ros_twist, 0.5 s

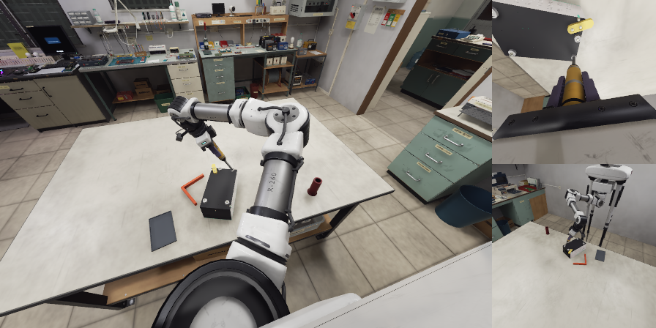R 785 -61 237, -2 -41 -91, 100 -1 -2, 30. Base. Head -17 47. Camera 247 -23 714, 66 -20 -73, -29 -96 0

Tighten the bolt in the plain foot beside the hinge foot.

twist: {linear: {x: -0.001, y: 0.001, z: 0.005}, angular: {x: -0.01, y: 0.00, z: 0.00}}
gripper: {position: 0.001}
cmd_vel: {linear: {x: 0.000, y: 0.000}, angular: {z: 0.000}}
head: {pan: 0.00, tilt: 0.00}
